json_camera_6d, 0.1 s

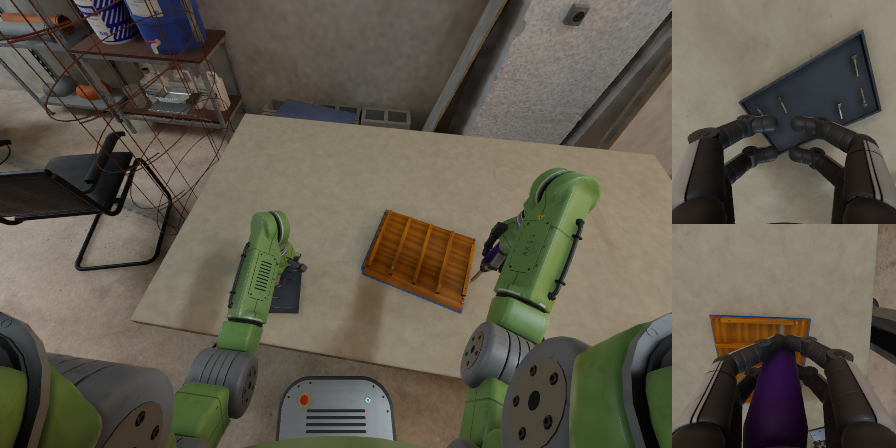R 388 92 688, -1 57 82, -34 77 -54, 0, tips 20 -5 142, 18 7 144, -18 11 145, -18 -19 146. L -160 148 851, -4 54 84, -52 71 -48, 11, tips 18 13 130, 18 -14 130, -18 -13 130, -18 13 130. Base. Head 0 56. Camera 1576, 0 -56 -83
{"right": {"position": [0.388, 0.092, 0.688], "rotation": [0.940, 0.287, -0.185, -0.341, 0.770, -0.539], "gripper": 0.000, "thumb": [0.020, -0.005, 0.142], "index": [0.018, 0.007, 0.144], "middle": [-0.018, 0.011, 0.145], "ring": [-0.018, -0.019, 0.146]}, "left": {"position": [-0.160, 0.148, 0.851], "rotation": [0.853, 0.454, -0.257, -0.520, 0.706, -0.481], "gripper": 0.011, "thumb": [0.018, 0.013, 0.130], "index": [0.018, -0.014, 0.130], "middle": [-0.018, -0.013, 0.130], "ring": [-0.018, 0.013, 0.130]}, "base": [0.000, 0.000, 0.000], "head": [0.000, 0.977]}

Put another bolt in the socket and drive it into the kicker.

{"right": {"position": [0.388, 0.096, 0.693], "rotation": [0.940, 0.287, -0.185, -0.341, 0.771, -0.538], "gripper": 0.000, "thumb": [0.018, 0.004, 0.137], "index": [0.018, -0.015, 0.132], "middle": [-0.018, -0.012, 0.132], "ring": [-0.018, 0.010, 0.133]}, "left": {"position": [-0.160, 0.148, 0.850], "rotation": [0.853, 0.454, -0.257, -0.520, 0.706, -0.481], "gripper": 0.011, "thumb": [0.018, 0.013, 0.130], "index": [0.018, -0.014, 0.130], "middle": [-0.018, -0.014, 0.130], "ring": [-0.018, 0.014, 0.130]}, "base": [0.000, 0.000, 0.000], "head": [0.000, 0.978]}
